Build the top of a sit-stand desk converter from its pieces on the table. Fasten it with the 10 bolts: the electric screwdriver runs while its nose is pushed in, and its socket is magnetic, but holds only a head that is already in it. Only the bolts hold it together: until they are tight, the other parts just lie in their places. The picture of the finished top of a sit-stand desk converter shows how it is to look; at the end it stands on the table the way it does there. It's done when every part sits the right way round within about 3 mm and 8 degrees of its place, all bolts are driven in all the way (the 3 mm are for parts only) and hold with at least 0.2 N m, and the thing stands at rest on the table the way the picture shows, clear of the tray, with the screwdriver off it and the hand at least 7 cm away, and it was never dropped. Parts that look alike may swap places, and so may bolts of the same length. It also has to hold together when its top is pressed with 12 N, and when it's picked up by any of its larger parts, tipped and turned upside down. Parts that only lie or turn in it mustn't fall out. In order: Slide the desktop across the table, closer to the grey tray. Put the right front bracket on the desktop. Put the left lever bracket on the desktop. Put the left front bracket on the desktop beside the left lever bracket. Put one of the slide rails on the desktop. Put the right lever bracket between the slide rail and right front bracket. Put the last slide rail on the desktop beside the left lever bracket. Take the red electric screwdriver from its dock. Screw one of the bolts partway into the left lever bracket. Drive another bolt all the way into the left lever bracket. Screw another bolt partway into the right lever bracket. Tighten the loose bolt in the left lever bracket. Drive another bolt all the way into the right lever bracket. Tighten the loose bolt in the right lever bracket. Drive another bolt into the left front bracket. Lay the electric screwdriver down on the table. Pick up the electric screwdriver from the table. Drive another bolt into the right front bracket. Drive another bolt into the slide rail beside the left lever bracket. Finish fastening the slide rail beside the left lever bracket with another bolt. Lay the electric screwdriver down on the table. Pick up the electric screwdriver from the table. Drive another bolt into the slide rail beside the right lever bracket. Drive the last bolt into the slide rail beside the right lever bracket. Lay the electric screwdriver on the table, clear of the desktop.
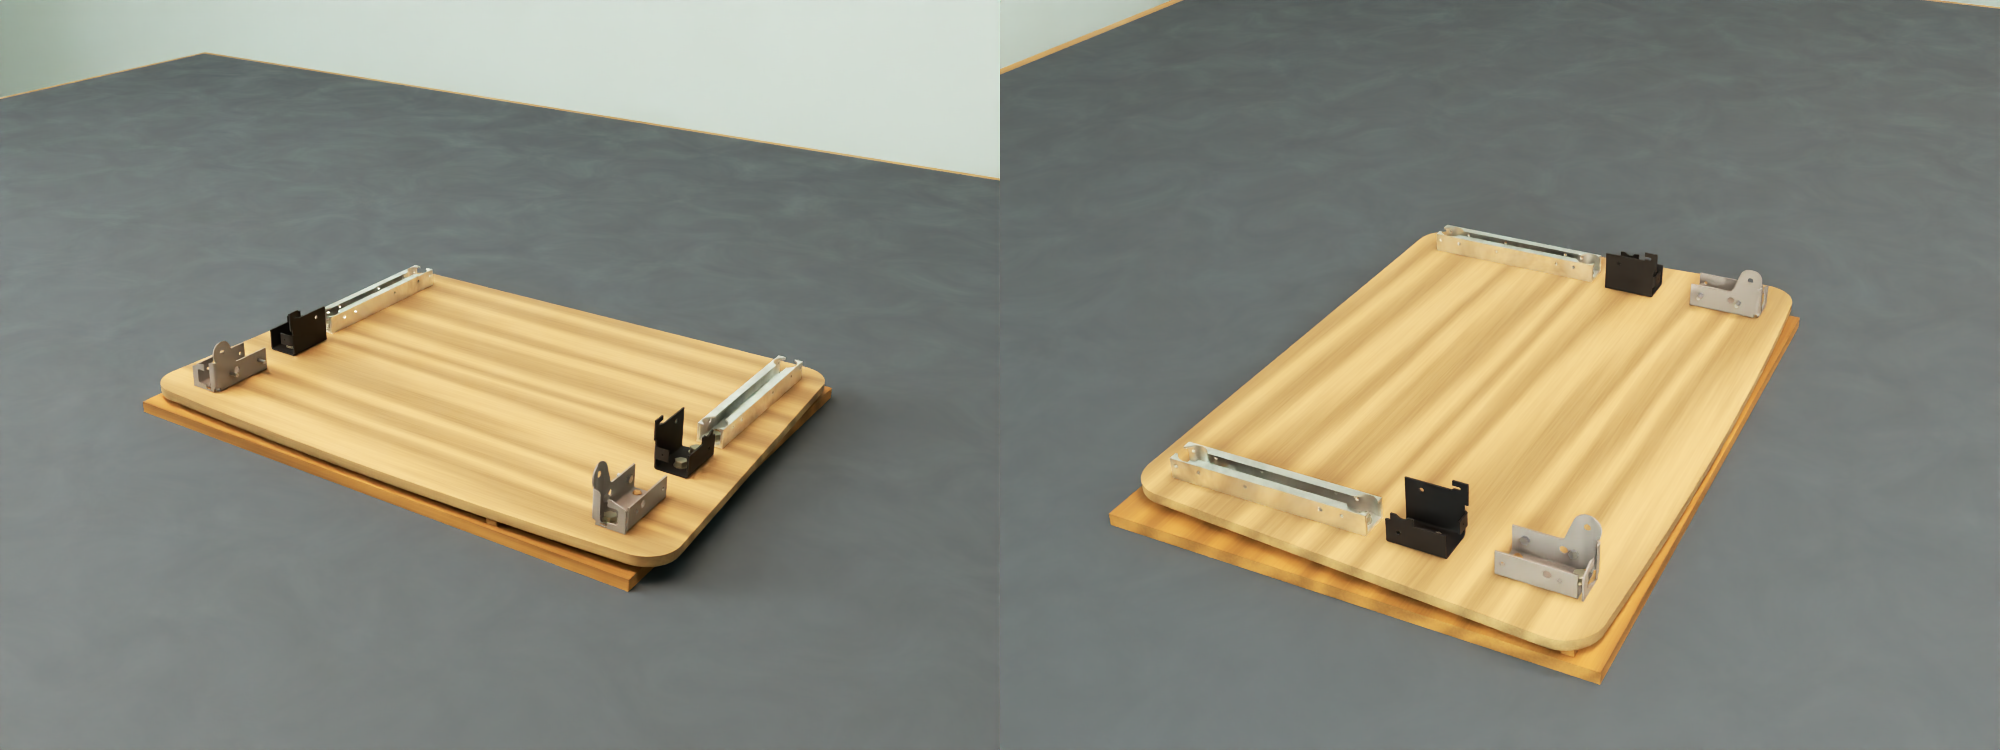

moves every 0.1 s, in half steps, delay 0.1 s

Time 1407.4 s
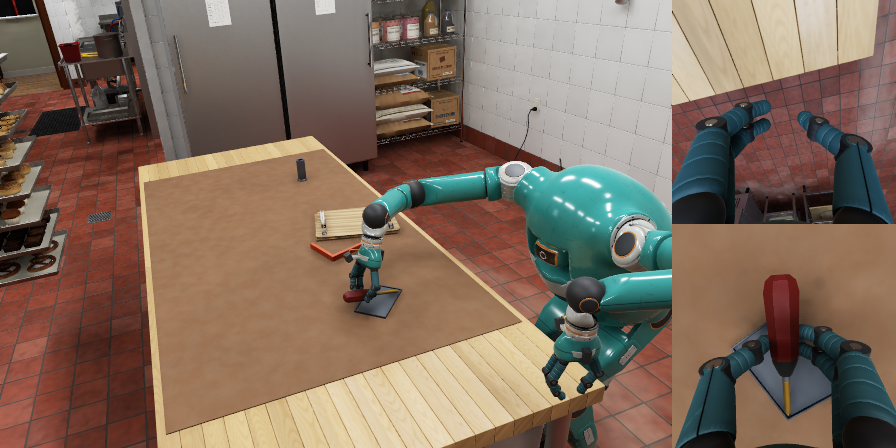C527 R503717566480596479446507584024t500479645i512521646m488520647e547676644 L608711459500600500600500507029t500524645i512478646m488477646e681640448

R503498503
hold
R503498503
hold
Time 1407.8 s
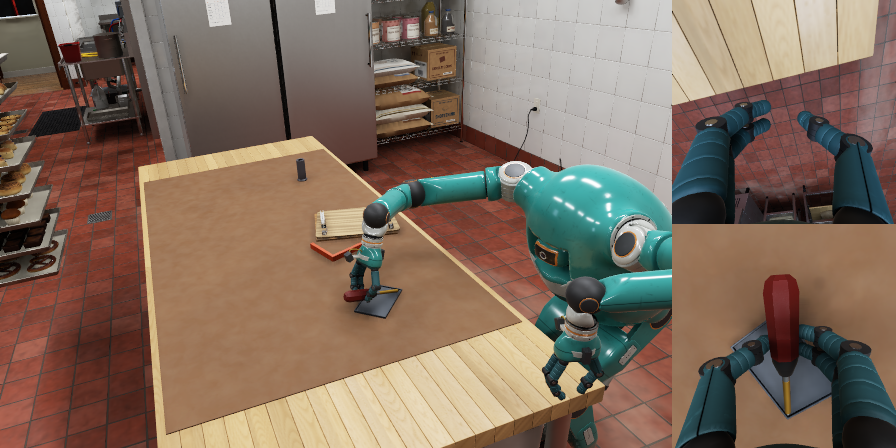C527 R504717566480596479446507584024t500479645i512521646m488520647e547676644 L608711459500600500600500507029t500524645i512478646m488477646e681640448

R503500503
R504500501
R504498501
Re499492504
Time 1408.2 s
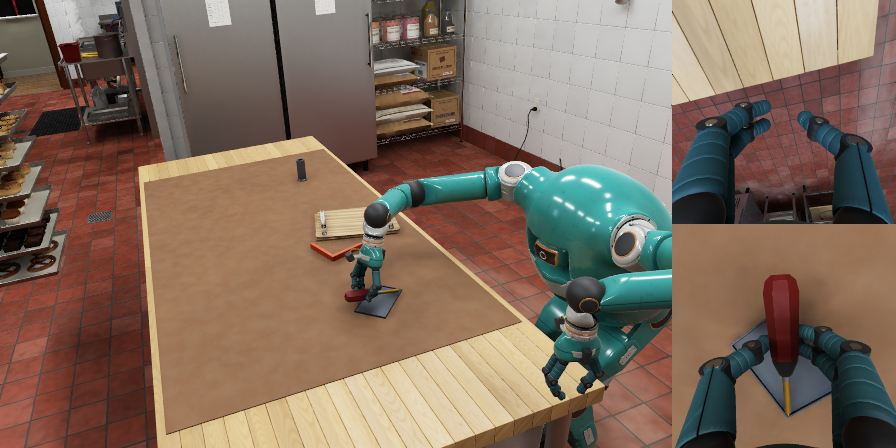C527 R504717567480596479446507584024t500479645i512521646m488520647e547676645 L608711459500600500600500507029t500524645i512478646m488477646e681640448

R501498501
R503498503
hold
R500498500
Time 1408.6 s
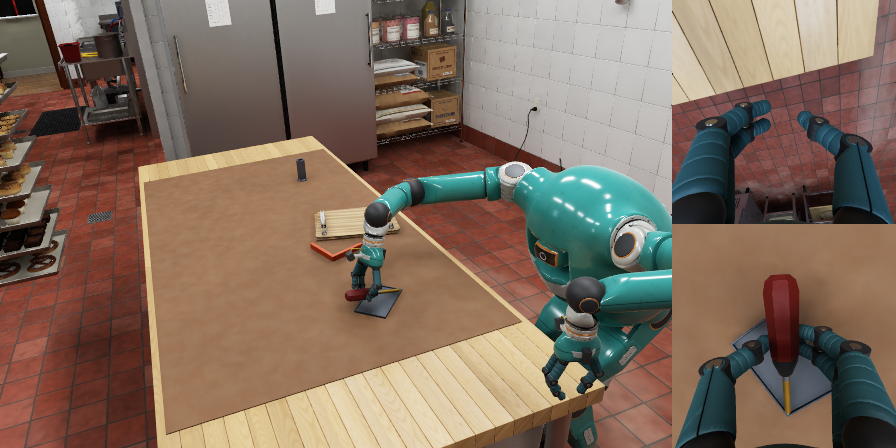C527 R504717567480596479446507584024t500479645i512521646m488520647e547675645 L608711459500600500600500507029t500524645i512478646m488477646e681640448

R500500500
hold
hold
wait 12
R504500496500494500500
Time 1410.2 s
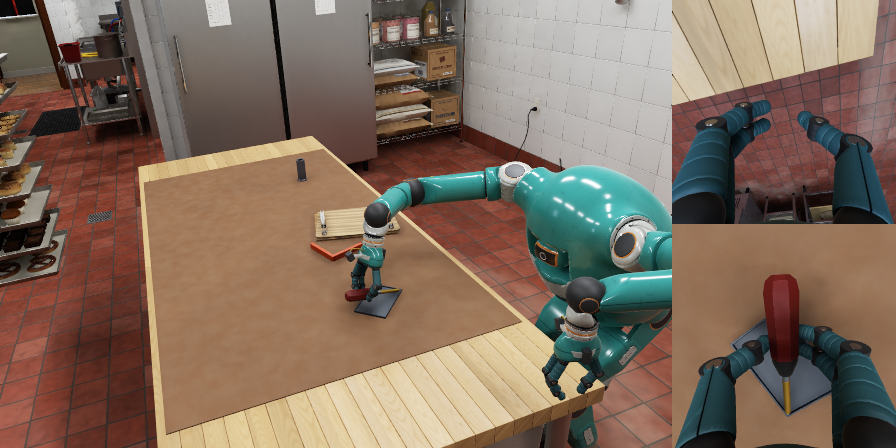C527 R504717567480596479446507584024t500479645i512521646m488520647e547675645 L608711459500600500600500507029t500524645i512478646m488477646e681640448

R513498484499484501500
R520498477499476501500
R524496476499472501500
R518496482499476501500
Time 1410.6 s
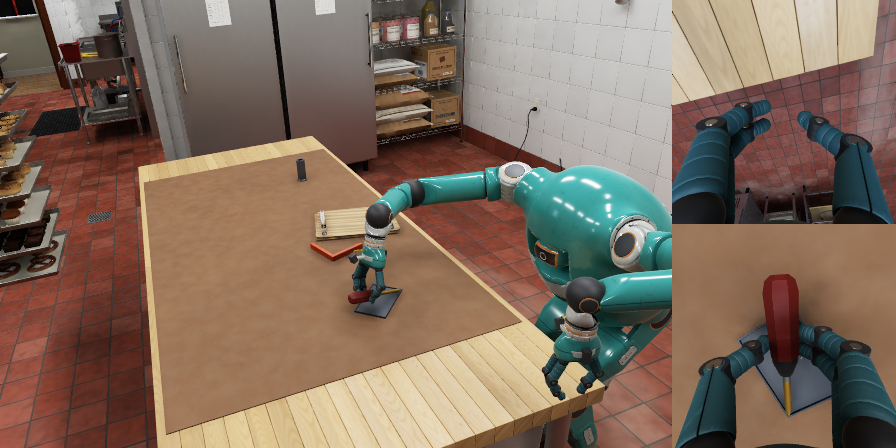C527 R507717563482595476435507576024t500479645i512521646m488521647e547676644 L608711459500600500600500507029t500524645i512478646m488477646e681640448

R506498489499488501500
R496498493
R490498493
R489498492
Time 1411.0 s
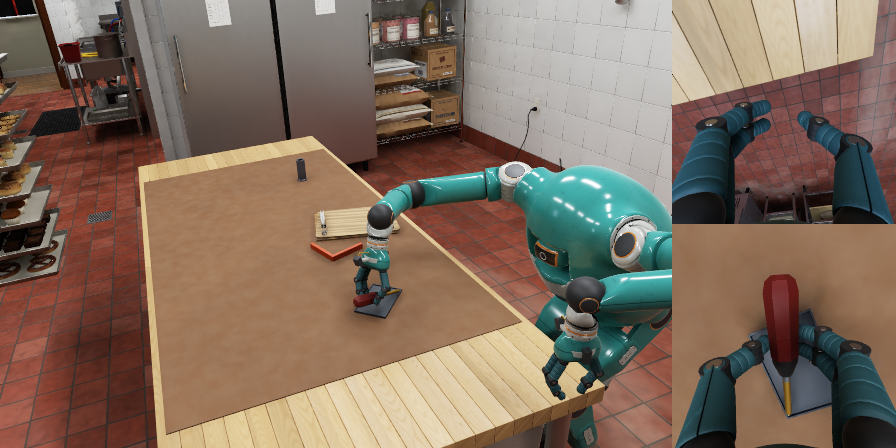C527 R508717560484595474429507570024t500479645i512521646m488520647e547676642 L608711459500600500600500507029t500524645i512478646m488477646e681640448

R489498489
R491498492
R496498496
hold
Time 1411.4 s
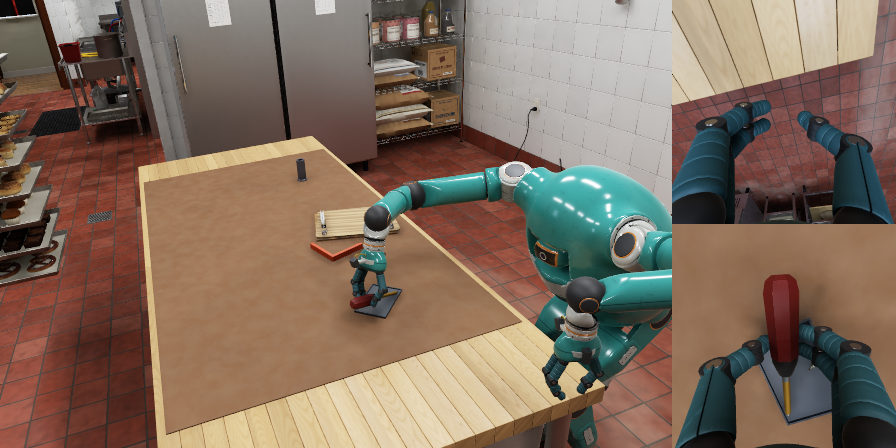C527 R506717559484595474429507570024t500479645i512521646m488520647e547676640 L608711459500600500600500507029t500524645i512478646m488477646e681640448

hold
hold
hold
hold
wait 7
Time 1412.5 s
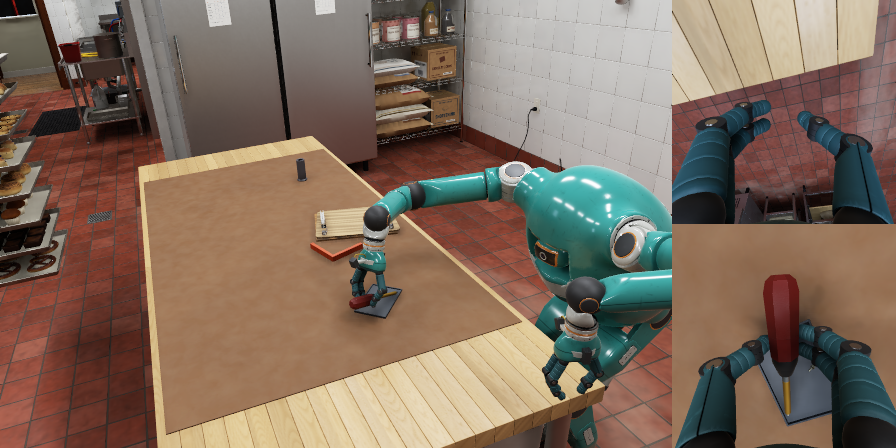C527 R506717559483595474429507570024t500479645i512521646m488520647e547676640 L608711459500600500600500507029t500524645i512478646m488477646e681640448

hold
hold
hold
hold
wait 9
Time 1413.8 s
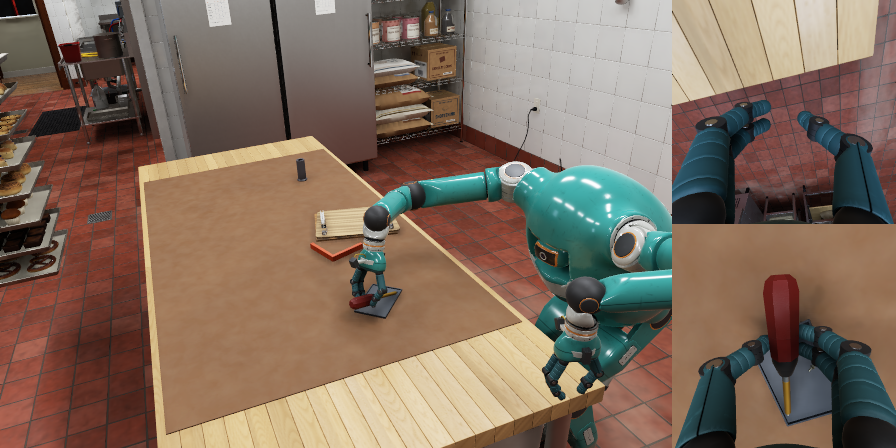C527 R506717558483595474429507570024t500479645i512521646m488520647e547676640 L608711459500600500600500507029t500524645i512478646m488477646e681640448

hold
hold
hold
hold
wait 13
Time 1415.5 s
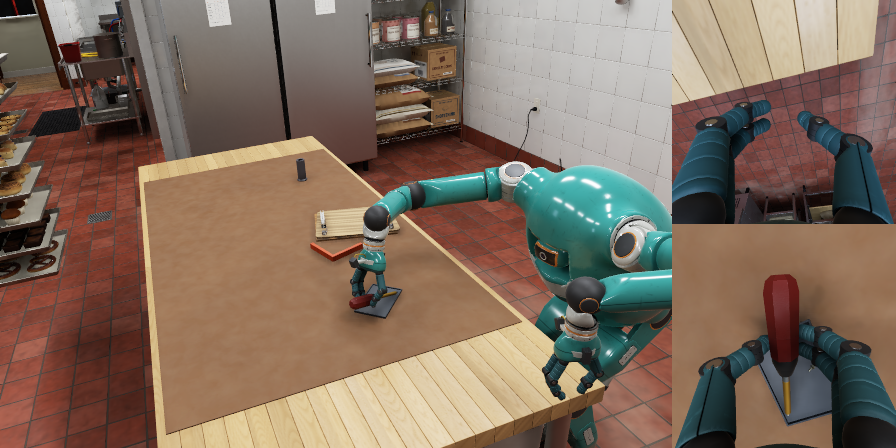C527 R506717558483595474429507570024t500479645i512521646m488520647e547676640 L608711459500600500600500507029t500524645i512478646m488477646e681640448

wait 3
R500482500
R500458500
R493434507496498504500
R487422518492496509500
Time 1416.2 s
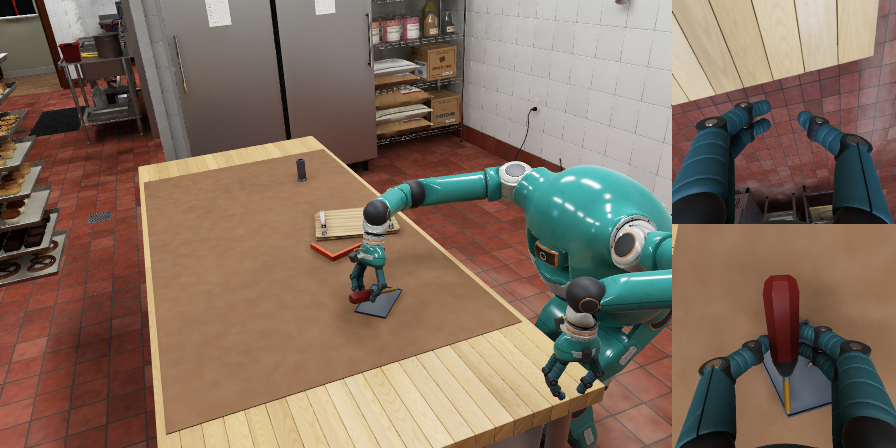C527 R505709559482595473429507570024t500479645i512521646m488520647e546672640 L608711459500600500600500507029t500524645i512478646m488477646e681640448

R479428533486492514500
R471448544480488520500e512488573
R469464551475488523500
R472466551473488524500
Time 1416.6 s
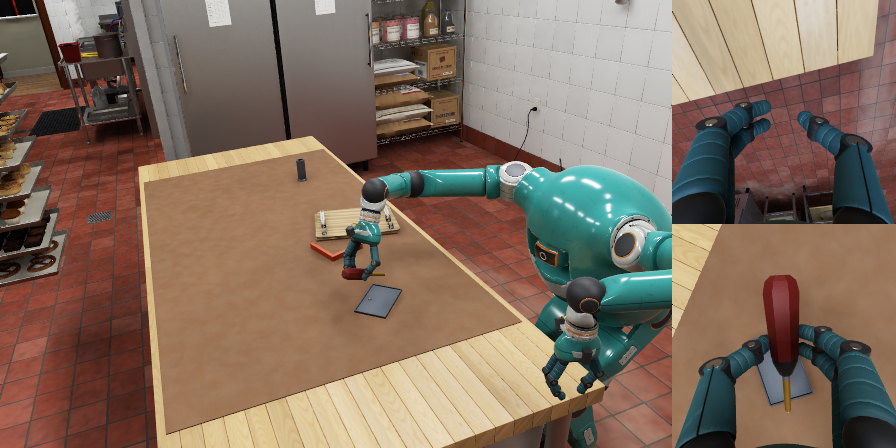C527 R499696567472586458423506563024t500479645i512521646m488520647e549670654 L608711459500600500600500507029t500524645i512478646m488477646e681640448

R476468550475488523500
R479468550473488521500
R483474551472486520500
R486476554472486520500
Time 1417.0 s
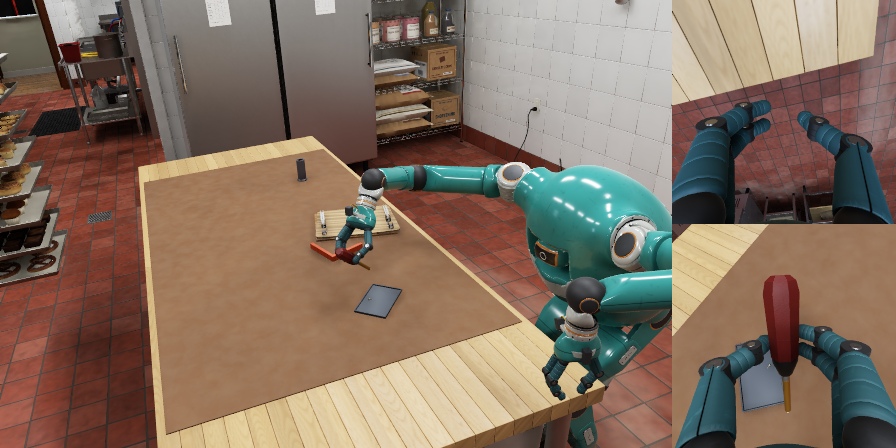C527 R494690578464570439416504554024t500479645i512521646m488520647e556673672 L608711459500600500600500507029t500524645i512478646m488477646e681640448

R492478557472488520500
R497480557472488520500
R499482558472488517500
R502482558473490516500e548512556
